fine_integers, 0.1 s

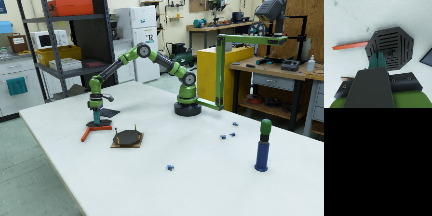R 510 -209 41, 17 7 -98, -62 -77 -16, 6. Camera 946 965 590, -56 -73 -38, -77 63 -6
51006,-20924,4140,-28374,10140,-2117,550

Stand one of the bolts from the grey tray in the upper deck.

51006,-20923,3703,-28372,10141,-2112,479
